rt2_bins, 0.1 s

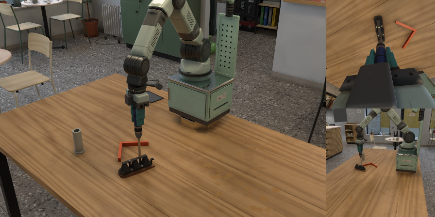R 488 78 229, 3 -1 -100, -24 -97 0, 31. Camera 1294 986 883, -65 -62 -45, -69 73 -1

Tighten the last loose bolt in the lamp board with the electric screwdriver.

0 128 128 128 128 128 128 255
